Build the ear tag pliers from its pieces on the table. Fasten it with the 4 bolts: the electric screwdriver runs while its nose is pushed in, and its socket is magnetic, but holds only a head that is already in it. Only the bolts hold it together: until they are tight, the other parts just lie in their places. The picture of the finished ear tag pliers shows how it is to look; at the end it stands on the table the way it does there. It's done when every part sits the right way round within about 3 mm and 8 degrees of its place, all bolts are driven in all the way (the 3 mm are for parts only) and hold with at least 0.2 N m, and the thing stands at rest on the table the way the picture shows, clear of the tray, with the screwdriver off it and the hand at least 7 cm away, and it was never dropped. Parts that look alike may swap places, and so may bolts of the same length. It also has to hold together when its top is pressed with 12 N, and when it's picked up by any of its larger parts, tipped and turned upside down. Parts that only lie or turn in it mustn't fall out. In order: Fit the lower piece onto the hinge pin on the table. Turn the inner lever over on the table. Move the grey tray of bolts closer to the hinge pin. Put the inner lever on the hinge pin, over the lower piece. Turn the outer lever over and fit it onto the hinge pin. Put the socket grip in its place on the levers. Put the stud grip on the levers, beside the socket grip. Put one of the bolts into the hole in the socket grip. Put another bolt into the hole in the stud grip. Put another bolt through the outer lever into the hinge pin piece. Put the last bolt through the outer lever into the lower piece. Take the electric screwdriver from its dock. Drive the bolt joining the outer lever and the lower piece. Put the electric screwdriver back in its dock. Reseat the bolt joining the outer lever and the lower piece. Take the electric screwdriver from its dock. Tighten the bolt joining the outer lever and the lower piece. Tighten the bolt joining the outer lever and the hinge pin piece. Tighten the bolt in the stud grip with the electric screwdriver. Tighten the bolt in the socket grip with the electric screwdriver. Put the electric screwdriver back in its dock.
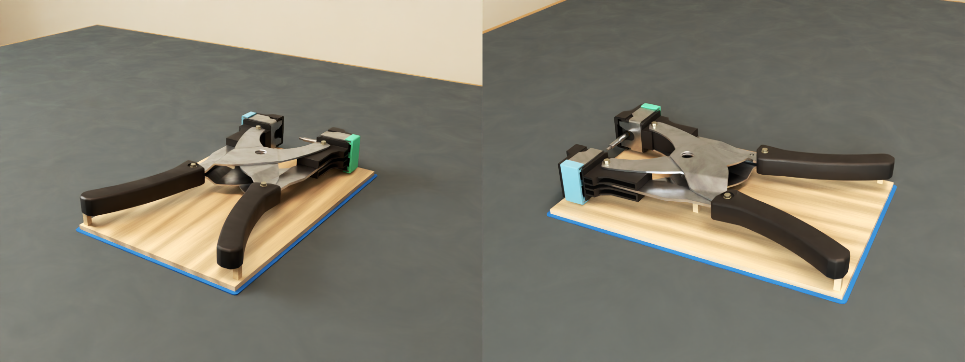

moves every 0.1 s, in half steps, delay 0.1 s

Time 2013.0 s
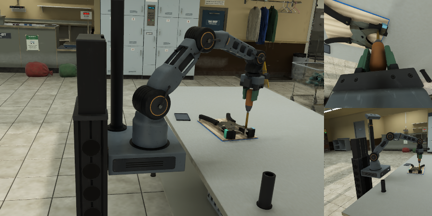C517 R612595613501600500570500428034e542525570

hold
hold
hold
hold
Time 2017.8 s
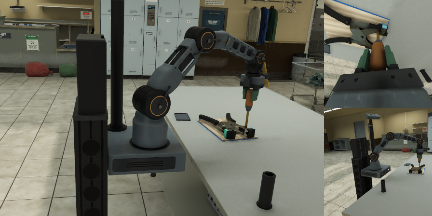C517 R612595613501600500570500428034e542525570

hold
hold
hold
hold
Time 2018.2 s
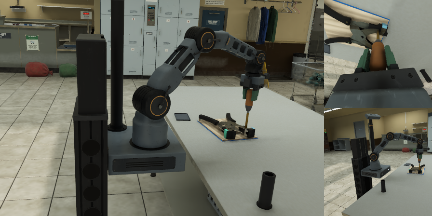C517 R612595613501600500570500428034e542525570

hold
hold
hold
hold
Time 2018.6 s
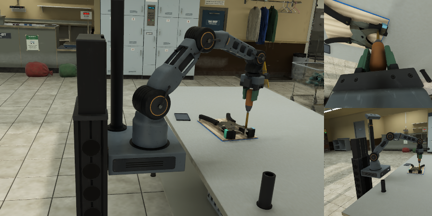C517 R612595613501600500570500428034e542525570

hold
hold
hold
hold
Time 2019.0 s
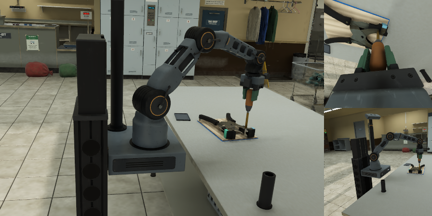C517 R612595613501600500570500428034e542525570

hold
hold
hold
hold
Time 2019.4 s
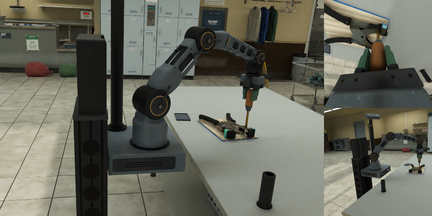C517 R612595613501600500570500428034e542525570

hold
hold
hold
hold
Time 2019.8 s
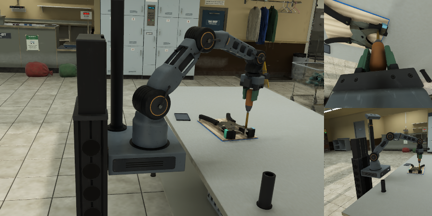C517 R612595613501600500570500428034e542525570

hold
hold
hold
hold
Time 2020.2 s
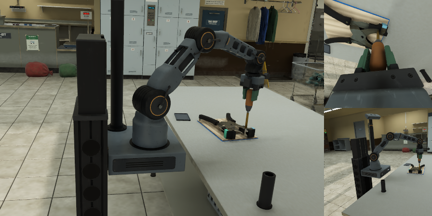C517 R612595613501600500570500428034e542525570

hold
hold
hold
hold
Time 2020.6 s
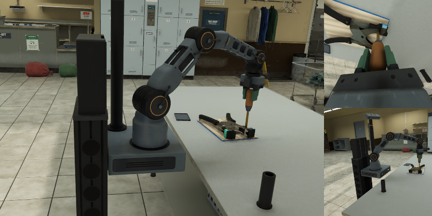C517 R612595613501600500570500428034e542525570

hold
hold
hold
hold
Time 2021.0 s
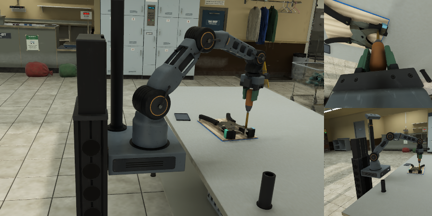C517 R612595613501600500570500428034e542525570

hold
hold
hold
hold
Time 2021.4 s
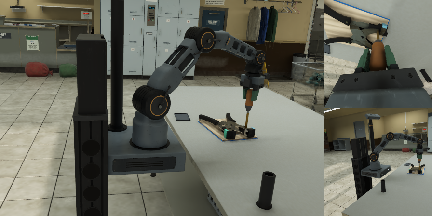C517 R612595613501600500570500428034e542525570

hold
hold
hold
hold
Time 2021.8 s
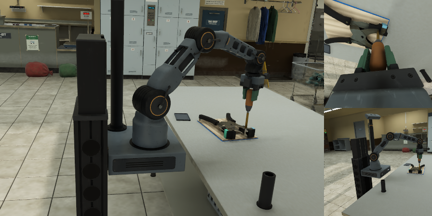C517 R612595613501600500570500428034e542525570

hold
hold
hold
hold
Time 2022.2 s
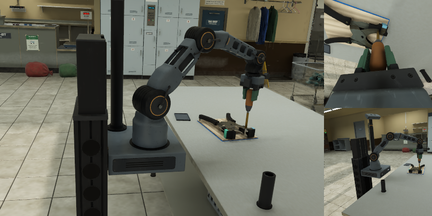C517 R612595613501600500570500428034e542525570

hold
hold
hold
hold
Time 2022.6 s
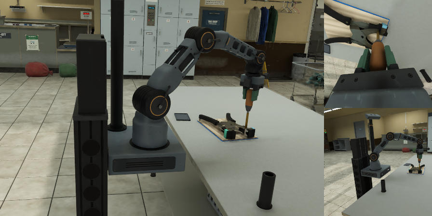C517 R612595613501600500570500428034e542525570

hold
hold
hold
hold
